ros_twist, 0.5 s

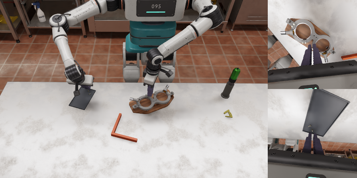R 368 -384 33, -46 7 -88, -15 -99 0, 8. L 454 -32 72, -3 -2 -100, 92 -38 -2, 6. Base. Camera 1245 -138 984, -67 2 -74, 2 100 0

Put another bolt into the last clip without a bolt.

right_twist: {linear: {x: -0.002, y: 0.002, z: -0.015}, angular: {x: 0.00, y: 0.00, z: 0.00}}
right_gripper: {position: 0.009}
left_twist: {linear: {x: 0.002, y: 0.000, z: -0.008}, angular: {x: 0.00, y: 0.00, z: -0.01}}
left_gripper: {position: 0.005}
cmd_vel: {linear: {x: 0.000, y: 0.000}, angular: {z: 0.000}}
